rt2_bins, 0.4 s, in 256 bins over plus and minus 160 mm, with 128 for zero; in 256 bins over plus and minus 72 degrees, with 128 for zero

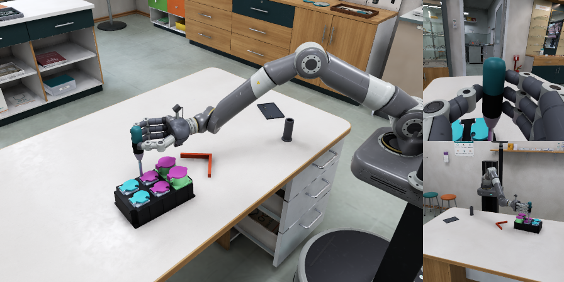R 700 626 231, 31 95 0, 95 -31 0, 29, tips 0 -28 175, 30 25 178, 0 25 178, -30 25 178. Base. Camera -129 1197 915, 55 -61 -57, -74 -67 1

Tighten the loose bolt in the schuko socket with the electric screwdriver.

0 128 127 121 128 128 128 230 128 128 128 128 128 128 128 128 128 128 128 128 128 128 128
